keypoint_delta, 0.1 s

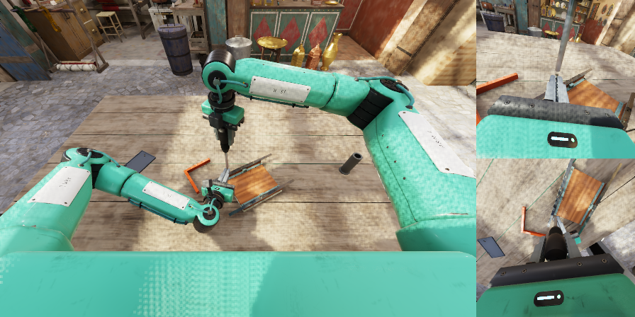R -42 382 377, -1 100 -1, 87 0 -50, 37. L -46 559 364, 26 19 95, 97 0 -26, 2. Base. Head 0 52. Camera 650, 0 79 61, 100 0 0

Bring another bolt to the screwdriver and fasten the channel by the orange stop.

R500499500508500495492500505 L499495502497500501505500499 B500500500 E500500
